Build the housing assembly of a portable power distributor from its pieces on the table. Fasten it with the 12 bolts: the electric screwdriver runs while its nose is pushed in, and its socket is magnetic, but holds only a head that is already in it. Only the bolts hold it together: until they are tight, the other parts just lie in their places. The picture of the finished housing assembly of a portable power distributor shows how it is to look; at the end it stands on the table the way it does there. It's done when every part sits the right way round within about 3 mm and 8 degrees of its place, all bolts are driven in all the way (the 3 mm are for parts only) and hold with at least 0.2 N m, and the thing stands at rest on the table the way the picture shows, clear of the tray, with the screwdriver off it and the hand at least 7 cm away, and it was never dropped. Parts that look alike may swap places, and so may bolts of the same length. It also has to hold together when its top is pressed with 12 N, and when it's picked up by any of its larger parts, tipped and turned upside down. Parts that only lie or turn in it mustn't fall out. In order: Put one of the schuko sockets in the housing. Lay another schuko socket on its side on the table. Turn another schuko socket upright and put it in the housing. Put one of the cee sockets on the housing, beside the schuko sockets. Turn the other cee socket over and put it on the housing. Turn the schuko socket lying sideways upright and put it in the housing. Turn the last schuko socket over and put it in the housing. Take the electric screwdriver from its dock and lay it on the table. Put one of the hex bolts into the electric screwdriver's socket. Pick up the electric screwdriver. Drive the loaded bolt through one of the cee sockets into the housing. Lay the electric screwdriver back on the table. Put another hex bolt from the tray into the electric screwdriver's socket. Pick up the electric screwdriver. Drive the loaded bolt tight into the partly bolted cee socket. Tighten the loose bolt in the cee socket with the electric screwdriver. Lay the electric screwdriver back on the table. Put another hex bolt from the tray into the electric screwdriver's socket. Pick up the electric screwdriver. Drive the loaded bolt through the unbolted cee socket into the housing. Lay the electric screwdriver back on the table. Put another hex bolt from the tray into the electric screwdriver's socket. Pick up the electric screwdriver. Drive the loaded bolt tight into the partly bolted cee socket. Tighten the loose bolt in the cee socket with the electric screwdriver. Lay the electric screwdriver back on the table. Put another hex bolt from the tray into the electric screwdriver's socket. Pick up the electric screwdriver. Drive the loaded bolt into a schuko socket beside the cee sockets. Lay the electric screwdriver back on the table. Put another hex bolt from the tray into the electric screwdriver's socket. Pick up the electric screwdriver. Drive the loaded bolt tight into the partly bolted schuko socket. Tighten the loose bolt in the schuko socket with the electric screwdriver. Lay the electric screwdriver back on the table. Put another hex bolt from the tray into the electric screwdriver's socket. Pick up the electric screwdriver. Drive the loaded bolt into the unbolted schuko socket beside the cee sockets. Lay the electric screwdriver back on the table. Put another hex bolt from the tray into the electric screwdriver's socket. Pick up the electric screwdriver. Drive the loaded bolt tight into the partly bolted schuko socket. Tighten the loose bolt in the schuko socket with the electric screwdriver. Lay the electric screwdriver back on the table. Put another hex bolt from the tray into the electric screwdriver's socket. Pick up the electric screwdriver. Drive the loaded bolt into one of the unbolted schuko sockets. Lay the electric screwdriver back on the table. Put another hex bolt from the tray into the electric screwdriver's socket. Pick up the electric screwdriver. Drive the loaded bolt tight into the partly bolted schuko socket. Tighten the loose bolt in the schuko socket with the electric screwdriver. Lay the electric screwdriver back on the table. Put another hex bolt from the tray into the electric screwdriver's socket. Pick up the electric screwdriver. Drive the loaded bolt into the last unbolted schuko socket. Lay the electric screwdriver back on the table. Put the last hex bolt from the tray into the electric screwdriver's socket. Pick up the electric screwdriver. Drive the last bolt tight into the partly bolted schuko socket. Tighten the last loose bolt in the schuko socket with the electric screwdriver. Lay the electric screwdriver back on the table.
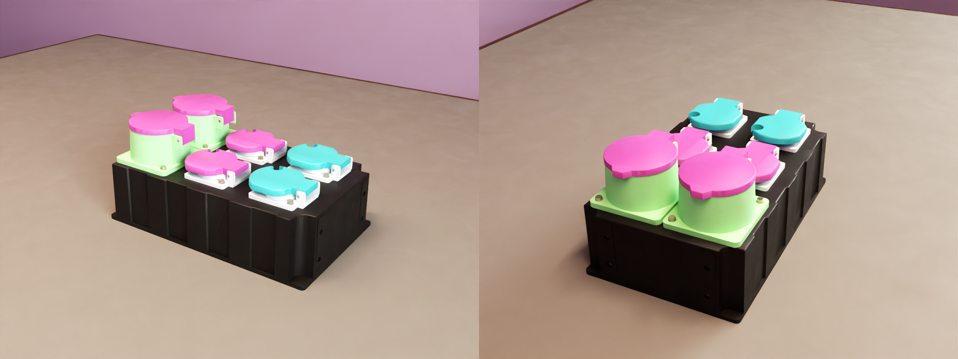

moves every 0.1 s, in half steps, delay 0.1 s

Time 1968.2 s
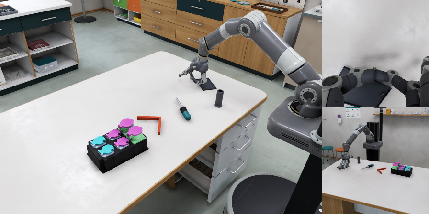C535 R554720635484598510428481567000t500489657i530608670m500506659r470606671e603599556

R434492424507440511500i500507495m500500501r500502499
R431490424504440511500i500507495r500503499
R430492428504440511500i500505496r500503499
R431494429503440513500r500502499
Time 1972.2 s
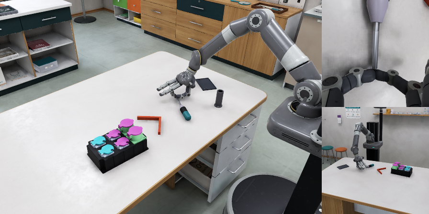C535 R523725597455588487415453477000t500489657i530614666m500507659r470612667e615597566

hold
hold
R500500503
R498500506
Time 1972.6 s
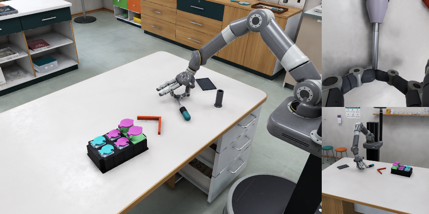C535 R522725597455588487415453477000t500489657i530614666m500507659r470612667e614597566

R498498509
R497498510
R498498512
R499498507t500501500m500499499e495502496
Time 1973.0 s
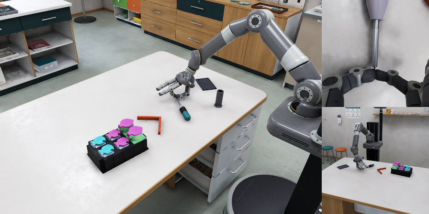C535 R522725599455588487415453477000t500489657i530614666m500507659r470612667e614598566

Ri500504497m500498499
hold
hold
hold
